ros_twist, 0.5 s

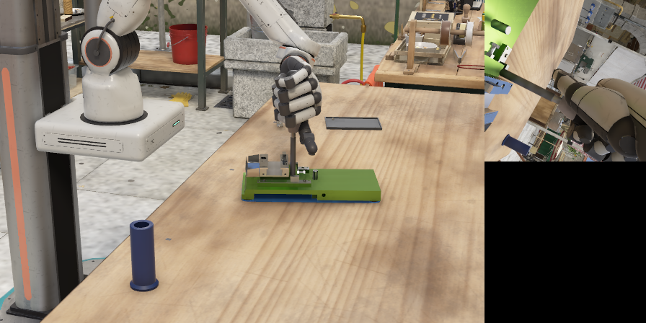R 541 -302 937, -47 -84 -25, 87 -49 -1, 0, tips 94 135 112, 31 53 96, 8 51 81, -16 50 77, -40 58 88. Base. Camera 955 -1794 1415, -28 90 -34, 96 29 0

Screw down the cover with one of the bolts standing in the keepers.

twist: {linear: {x: 0.004, y: -0.004, z: 0.050}, angular: {x: 0.00, y: 0.00, z: 0.00}}
gripper: {position: 0.000}
thumb: {thumb_x: 0.000, thumb_y: 0.000, thumb_z: 0.000}
index: {index_x: 0.000, index_y: 0.000, index_z: 0.000}
middle: {middle_x: 0.000, middle_y: 0.000, middle_z: 0.000}
ring: {ring_x: 0.000, ring_y: 0.000, ring_z: 0.000}
little: {little_x: 0.000, little_y: 0.000, little_z: 0.000}
cmd_vel: {linear: {x: 0.000, y: 0.000}, angular: {z: 0.000}}
